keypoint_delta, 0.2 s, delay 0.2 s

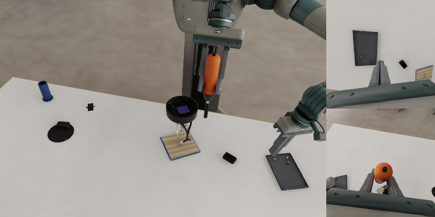R 125 497 612, -15 82 -55, -97 0 25, 36. L 384 787 622, -22 97 6, -93 -19 -31, 2. Base. Camera 1626, 0 68 73, 100 1 0

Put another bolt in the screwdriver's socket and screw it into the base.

R500499500491500503510500498 L476479497436467513424476492
